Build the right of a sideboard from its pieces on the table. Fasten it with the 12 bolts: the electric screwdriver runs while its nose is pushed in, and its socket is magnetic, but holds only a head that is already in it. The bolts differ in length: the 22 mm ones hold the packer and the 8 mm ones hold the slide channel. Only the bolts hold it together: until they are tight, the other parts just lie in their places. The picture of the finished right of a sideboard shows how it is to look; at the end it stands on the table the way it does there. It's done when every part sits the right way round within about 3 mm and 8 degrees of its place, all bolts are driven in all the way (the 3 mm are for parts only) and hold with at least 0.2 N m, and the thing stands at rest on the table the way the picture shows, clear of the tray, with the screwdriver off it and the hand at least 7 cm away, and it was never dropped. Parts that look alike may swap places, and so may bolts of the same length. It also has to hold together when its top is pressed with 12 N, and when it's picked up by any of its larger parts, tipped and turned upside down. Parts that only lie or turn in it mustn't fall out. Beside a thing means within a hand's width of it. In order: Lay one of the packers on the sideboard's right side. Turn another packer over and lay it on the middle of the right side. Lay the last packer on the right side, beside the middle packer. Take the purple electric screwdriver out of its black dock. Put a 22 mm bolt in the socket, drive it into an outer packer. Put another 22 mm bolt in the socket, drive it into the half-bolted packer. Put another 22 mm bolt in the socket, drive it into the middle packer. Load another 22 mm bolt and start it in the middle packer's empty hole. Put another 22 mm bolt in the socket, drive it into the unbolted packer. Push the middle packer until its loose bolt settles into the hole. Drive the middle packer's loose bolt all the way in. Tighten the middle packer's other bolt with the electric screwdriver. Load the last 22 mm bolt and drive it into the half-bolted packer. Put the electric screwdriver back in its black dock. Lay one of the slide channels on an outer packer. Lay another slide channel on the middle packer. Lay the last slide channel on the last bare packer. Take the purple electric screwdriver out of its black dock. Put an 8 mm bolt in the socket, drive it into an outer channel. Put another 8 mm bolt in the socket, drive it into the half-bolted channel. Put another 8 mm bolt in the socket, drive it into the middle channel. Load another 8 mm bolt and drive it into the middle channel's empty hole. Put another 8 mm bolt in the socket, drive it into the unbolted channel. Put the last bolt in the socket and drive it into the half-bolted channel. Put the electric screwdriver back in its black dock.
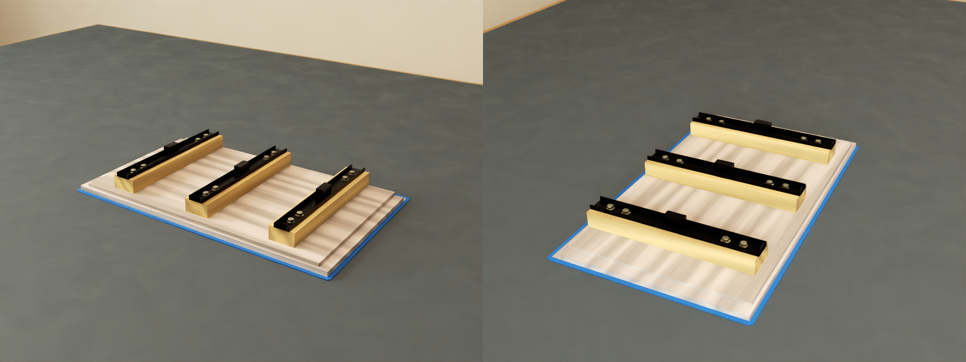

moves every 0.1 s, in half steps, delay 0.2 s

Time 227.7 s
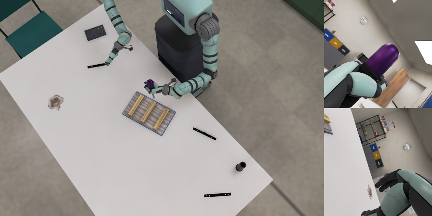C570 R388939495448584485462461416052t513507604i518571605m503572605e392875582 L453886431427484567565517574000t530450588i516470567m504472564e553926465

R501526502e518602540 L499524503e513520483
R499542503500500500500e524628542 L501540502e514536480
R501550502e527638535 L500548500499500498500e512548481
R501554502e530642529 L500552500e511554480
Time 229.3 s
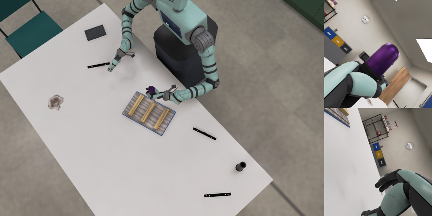C570 R388962495448584485462462416052t513507604i518571605m503572605e414942595 L453909431427484567565517575000t530450588i517470566m505472564e558947459

R501498502498500501500 Li501492476
hold
L502496503i501492475
Li501492476
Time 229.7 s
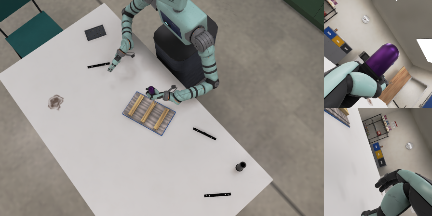C570 R388962495448584485462461416052t513507604i518571605m503572605e414942595 L453909431427484567565517575000t530450588i517470566m505472564e558947459

hold
Li501492475
Li501492476
hold
Li501492475
Li501492476
hold
Li501492475
Li501492476
hold
Li501492475
Li501492476
hold
Li501492475
Li501492476
hold
Li501492475
Li501492476
hold
Lt498486492i501492475
Li501492476
hold
Li501492475
hold
hold
hold
Lt498486491
hold
hold
Lt498486491
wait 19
Ri500501500m500499500 Li500492475
Rt500496501i499506501m500491498
Rt500490501i497512501m501472483
Rt500485499i496513499m501467467 Li501492475
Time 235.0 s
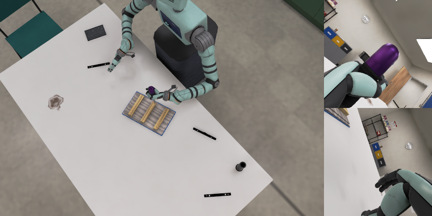C570 R388962495448584485462461416052t513507604i518572605m503571605e414942595 L453909431427484567565517575000t530450588i516470566m505472564e558947459

Rt500487498i496511497m501477463 Li501492476
Ri498505498m500491475
Ri499505498m501498489 Li501492475
Rm501499496 Li501492476
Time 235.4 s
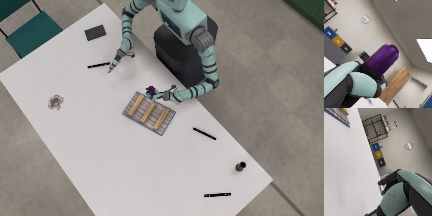C570 R388962495448584485462461416057t513491603i513585605m505537567e414942595 L453909431427484567565517575000t530450588i516470566m505472564e558947459

hold
Li501492475
Rt500509500i499495499 Li501492476
Rt500513496i499489492
Rt500516489i500488490 Li501492475
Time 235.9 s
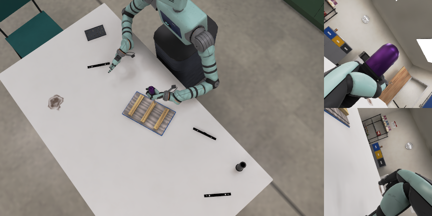C570 R388962495448584485462461416056t513491603i513585605m506536563e414942595 L453909431427484567565517575000t530450588i516470566m505472564e558947459

Rt500513488i500490487 Li501492476
Rt501511491i501490492
Rt501511495i501490496 Li501492475
Rt501509498i501490499
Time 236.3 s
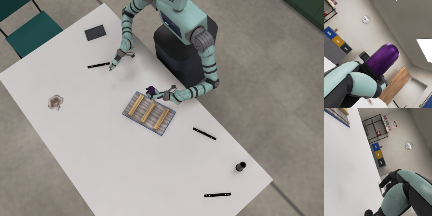C570 R388962495448584485462461416029t513510592i513568592m506536563e414942595 L453909431427484567565517575000t530450588i516470566m505472564e558947459

Rt501511499i501489500
Ri502488500
Ri501495500 Li502492476
Rt500504500i500495500
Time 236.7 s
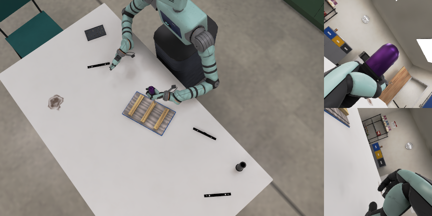C570 R388962495448584485462461416011t514522590i515555592m506536563e414942595 L453909431427484567565517575000t530450588i516470566m505472564e558947459

Rt500505500i500497500 Li502492475
Rt500499499i501494498m500500499 Li501492476
Rt501506496i503488494m500500497
Rt502513492i504484490 Li501492475
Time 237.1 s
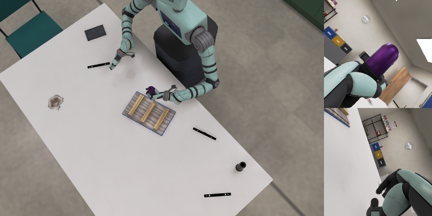C570 R388962495448584485462461416003t514527590i515550591m506536563e414942595 L453909431427484567565517575000t530450588i517470566m505472564e558947459

Rt502514493i502488492m500500497 Li501492476
Rt499498502i498509505m500500502
Rm500500502 Li501492475
Rt499497503 Li501492476
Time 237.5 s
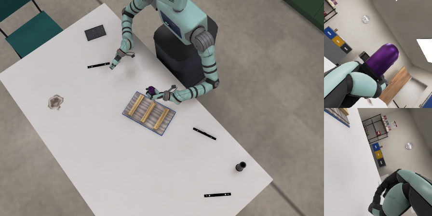C570 R388962495448584485462461416000t515532587i517542588m506536560e414942595 L453909431427484567565517575000t530450588i517470566m505472564e558947459

Rt500498502
Rm500500501 Li501492475
Ri499501500 Li501492476
Lm502492476
R499498507 Li501492475
R491498526500504496500 Li501492476
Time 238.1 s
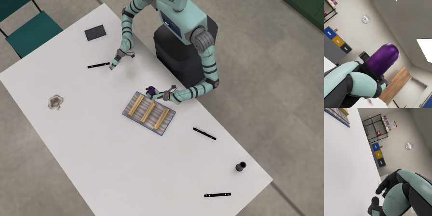C570 R388962495448584485462461416001t515529590i515550592m506536562e414942595 L453909431427484567565517575000t530450588i517470566m505472564e558947459

R483498547500510491500 Lm501492476
R473502570500514488500 Lt499487491i501492475
R467506588499518487500 Li501492476
R463506592498518485500
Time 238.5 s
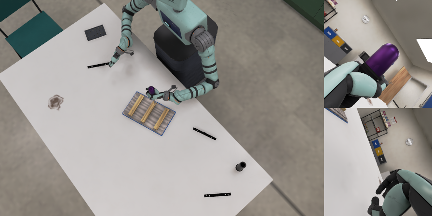C570 R384963505452587488455464419002t515529590i515550592m506536563e415941603 L453909431427484567565517574000t530450588i517470566m505472564e558947459

R463506592499518482500e500468569 Li501492475
R463506592499520482500 Li501492476
R462504595500520484500
R461502593500520484500 Li501492475
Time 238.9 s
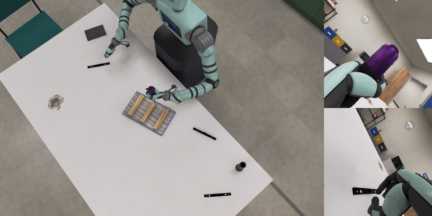C570 R376965525463592493439470427002t515529590i515550592m506536563e417935620 L453909431427484567565517574000t531449587i517470566m505473564e558947459

R458502593500520484500e500450557 Li501492476m500492476
R460502592500518484500
R463502592500518484500 Lt498487493i501492475
R463504592500520484500 Li501492476
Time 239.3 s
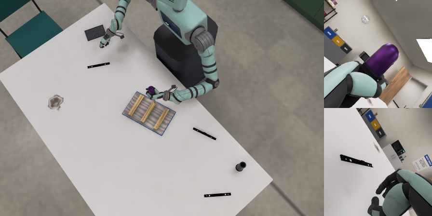C570 R367966546474597497426478436002t515529590i515550592m506536563e418924634 L453909431427484567565517574000t531449587i517470566m504473564e558948458

R463504592500520484500
R464504594502518483500 Li501492475
R465504593502518483500 Li501492476
R463504592501520486500
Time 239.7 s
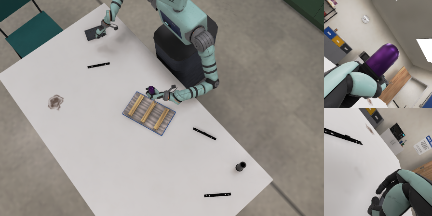C570 R359968567487599499415489448002t515529590i515550592m506536563e419911643 L453909431427484567565517574000t530450589i516470566m504473564e558948458

R466504586501518486500 Li501492475m501492476
R475502569500514488500 Li501492476
R481498548500510491500
R490498524500506496500 Li501492475
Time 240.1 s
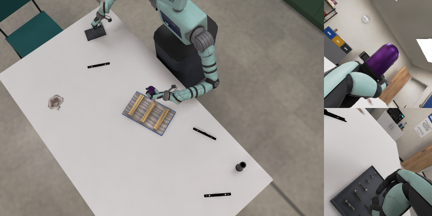C570 R352969585498600500409498460002t515529590i515550592m506536563e420900648 L453909431427484567565517574000t530450589i516470566m504473564e558948458

Li501492476
hold
R503496501 Li501492475
Li501492476
Lt497486491
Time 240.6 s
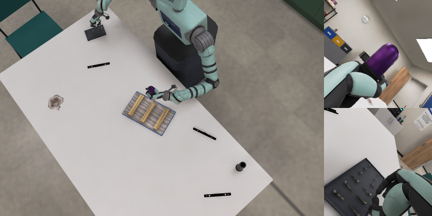C570 R350969588500600500407500462002t515529590i515550592m506536563e419899648 L453909431427484567565517574000t530450588i516470566m504473564e558948458

Li501492475
Li501492476
hold
Li501492475
Li501492476
hold
Li501492475
Lt499487492i501492476
hold
Li501492475
Li501492476
hold
Li501492475
Li501492476
hold
Li501492475
Li501492476
hold
Li501492475
Lm502492476
hold
hold
Lm501492476
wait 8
Lt498486492
Lm500492476
hold
hold
hold
Li502492476
hold
Lm501492476
hold
hold
Li501492475
hold
hold
hold
Lt497486491
hold
hold
Lt498486491i501491476
hold
Lt498486491
Li501492475
hold
hold
hold
hold
hold
hold
hold
Lt499486491
hold
hold
hold
hold
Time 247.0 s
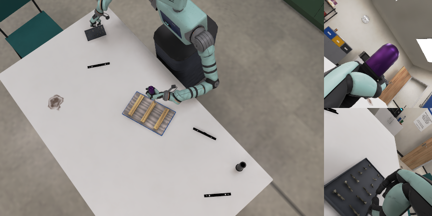C570 R350969588500600500407500462002t515529590i515550592m506536563e419899648 L453909431427484567565517574000t530450588i516470566m505473564e558948458

Lt498487492
hold
hold
hold
hold
hold
Lm502492476
hold
hold
hold
Lm501492476
hold
hold
hold
hold
hold
hold
Lm500492476
Lt497486492
hold
hold
hold
hold
Lt498486491
hold
Lm501492476
hold
hold
hold
Lt499486491
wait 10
Lm502492476
hold
hold
hold
Lt497486492m501492476
hold
hold
hold
Lt498486491
hold
hold
Lm500492476
hold
hold
hold
hold
hold
hold
Lm501492476
hold
Lt499486491
hold
hold
hold
hold
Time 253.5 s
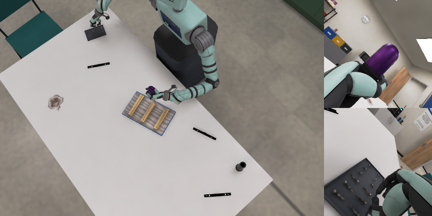C570 R350969588500600500407500462002t515529590i515550592m506536563e419899648 L453909431427484567565517574000t530450588i516470566m505473564e558948458

hold
hold
hold
hold
hold
Lt498486492
hold
hold
hold
Lt497486491
hold
Lm502492476
hold
hold
hold
hold
Lm501492476
hold
hold
hold
Lt498486491
hold
hold
Lm500492476
hold
Lt499487492
hold
hold
hold
hold
hold
Lm501492476
hold
hold
hold
hold
hold
Lt498486492
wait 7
Lt497486491m502492476
hold
hold
hold
hold
Lt498486491m501492476
hold
hold
hold
hold
hold
hold
Lm500492476
hold
hold
hold
hold
hold
Lt499487492
hold
hold
Lm501492476
hold
hold
hold
hold
hold
hold
Lt498486492
hold
hold
hold
hold
hold
hold
Lt497486491m502492476
hold
hold
hold
hold
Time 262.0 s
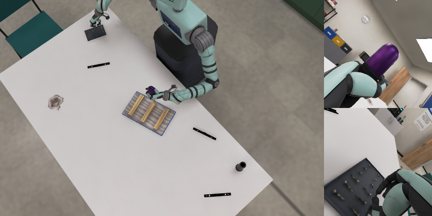C570 R350969588500600500407500462002t515529590i515550592m506536563e419899648 L453909431427484567565517574000t531450588i516470566m504473564e558948458

hold
Lm501492476
hold
hold
Lt498486491
hold
hold
Lm500492476
hold
hold
hold
hold
hold
Lt499487492
hold
hold
hold
Lm501492476
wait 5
Lt498487492
hold
Li502491476
hold
hold
hold
hold
Lt497486492m502491476
Li501491476
hold
R503498501
R508508498500496500500
R515522494501492502500 Lm501492476
R515526494501494502500
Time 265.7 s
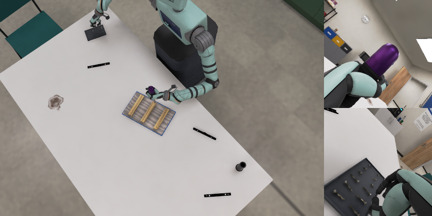C570 R351969588500600500408500462002t515529590i515550592m506536563e419899648 L453909431427484567565517574000t530450589i517470566m505473564e558948458

R513524495500496500500 Lt498486491
R510518497500496500500
R504514500 Lm500492476
R503508501
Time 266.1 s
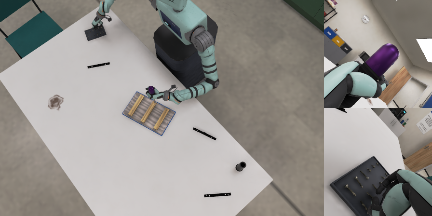C570 R353976587500600501410500457002t515529590i515550592m506536563e421904647 L453909431427484567565517575000t530450589i517470566m505473564e558948458

hold
hold
Rt500501500i500499500 Li501491476
Rt500505501i500496501
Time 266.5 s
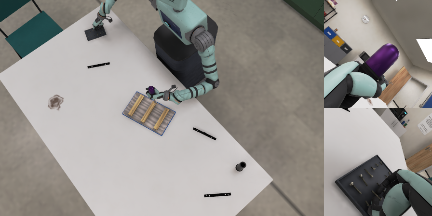C570 R354977586499600501410500457001t515529590i515550591m506536563e421905647 L453909431427484567565517575000t530450588i517470566m504473564e558948458

hold
Rt500504500i501496500
Rt500504500i501495500
Rt500500499i500499500
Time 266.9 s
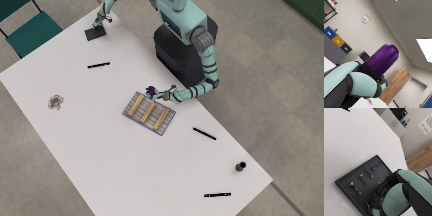C570 R353977586500600501410500457000t515533591i516546592m506536563e421905647 L453909431427484567565517575000t530450588i516470566m504473564e558948458

Rt500502498i500498499m500500498
Rm500500497
Ri500498499
Rm500500497 Lm501491476
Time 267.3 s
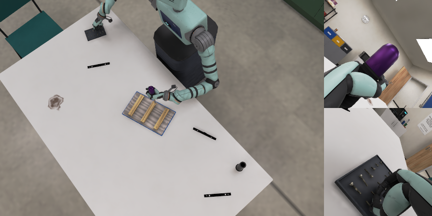C570 R353977586500600501410500457000t515534590i516545591m506536562e421905647 L453909431427484567565517575000t530450588i516470566m504473564e558948458

Rm500500497
hold
Rm500500498
Rm500501498
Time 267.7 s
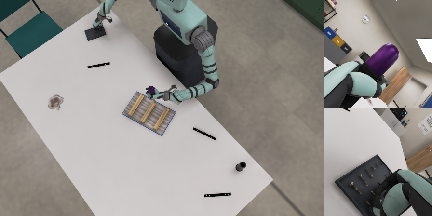C570 R353977586500600501410500457000t515534590i516545591m506536557e421905647 L453909431427484567565517575000t530450588i516470566m504473564e558948458

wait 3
Rt500502500
R502494503t500501500 L491492500501502497500
R503488501503500501500m500500501 L478488501
R510478481509496504500 L469486502502502495500
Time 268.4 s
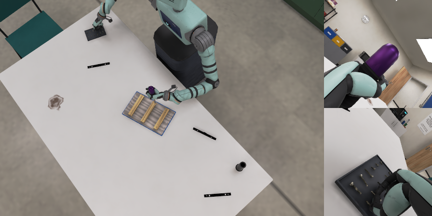C570 R353977587500600501410500457000t515534590i516545591m506537556e421905647 L452909431428484567565516574000t530450588i516470566m504473564e558947457

R520468459514488508500 L466484501501504493500e485476460
R533468436515480510500i500499500m500499501 L459482500503504494500t499487491
R541472417512474509500m500499502 L451480503502504492500m502491476
R542474407511472507500 L445478501502504492500
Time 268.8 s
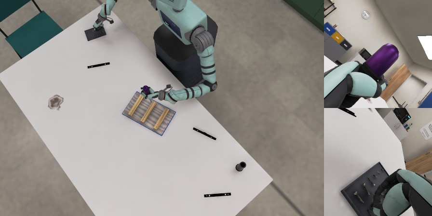C570 R357972578494599510414500449000t515534590i516545591m506537557e419905645 L443906432429485569568512572000t530450588i516470566m504473564e553943450

R539476407511472507500i500499499 L444476502504504491500t498487492
R540476408508472507500 L443478500504504491500
R544474411507472508500 L444478499504504491500
R544472411508472509500 L445476501503504489500m501491477
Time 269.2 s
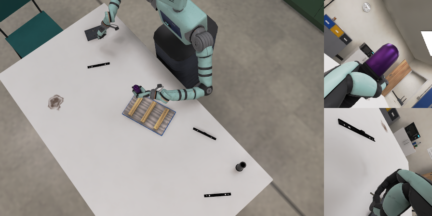C570 R366967557485598516427500432000t515534590i516545591m506536558e412911637 L430903432431487572572505570000t531450587i516470566m505473563e543936441

R541472410506472510500 L446476503501504490500
R541472410504472511500 L446478503501504490500
R542470412502472512500 L447480504504504491500m500491477
R545470413502472512500 L447480507504504491500
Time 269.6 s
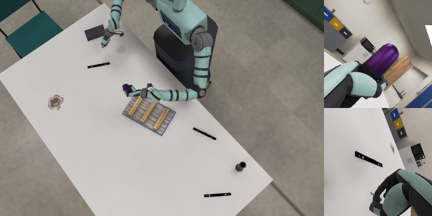C570 R374962537473595517443498418000t515534590i516545591m506536558e406919624 L417899432434489574575499566000t531450588i516470566m505473563e532929435

R545470413503472514500 L446480510503506489500
R543470414502472515500 L447480512503506489500
R540472413501472513500 L449480515505504488500
R540472413501472513500 L449480520505504488500
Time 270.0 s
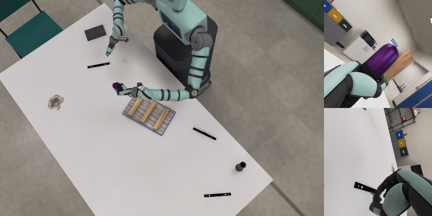C570 R383955517460591512462496407000t515534590i516545591m506536558e402926607 L404896434437491577578491562000t531450588i516470566m504473563e520923432

R542472416502472512500 L450480521503506489500
R542470416502474512500 L453480527503506489500
R542470412501472513500 L452480534505506488500
R540470413502472515500e492486417 L454480537505506488500
